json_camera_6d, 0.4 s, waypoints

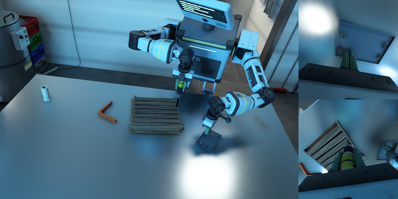R 182 -67 1297, -7 77 63, 93 28 -24, 32. L 335 188 1279, -7 78 63, -58 47 -66, 2. Base. Camera 937, 7 -78 -63
{"right": {"position": [0.182, -0.067, 1.297], "rotation": [0.359, -0.567, 0.741, 0.931, 0.279, -0.237], "gripper": 0.032}, "left": {"position": [0.335, 0.188, 1.279], "rotation": [0.808, 0.413, -0.420, -0.585, 0.475, -0.658], "gripper": 0.002}, "base": [0.000, 0.000, 0.000]}

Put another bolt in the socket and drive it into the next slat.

{"right": {"position": [0.182, -0.063, 1.299], "rotation": [0.359, -0.568, 0.741, 0.931, 0.279, -0.237], "gripper": 0.015}, "left": {"position": [0.335, 0.188, 1.280], "rotation": [0.808, 0.416, -0.418, -0.585, 0.474, -0.658], "gripper": 0.003}, "base": [0.000, 0.000, 0.000]}
